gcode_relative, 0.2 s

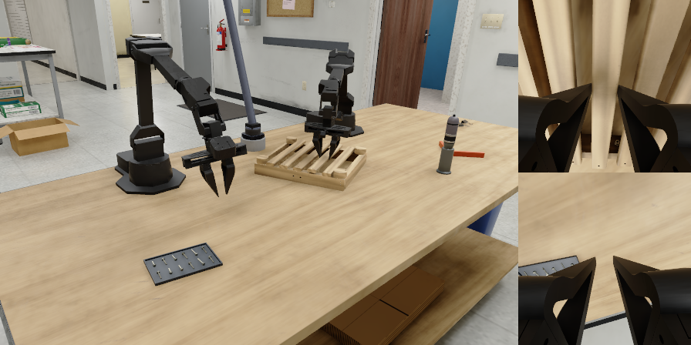R 468 -473 111, 19 6 -98, 28 95 11, 20. L 357 29 59, 0 0 -100, -92 -40 1, 28. Camera 1199 -961 512, -71 59 -37, 64 77 0

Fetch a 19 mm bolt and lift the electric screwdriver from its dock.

T1 G91 G1 X18.1 Y-32.1 Z-22.2 A0.2 B3.4 C3.0 S15.4
T2 G91 G1 X0.0 Y0.0 Z0.0 A0.0 B0.0 C0.0 S18.2
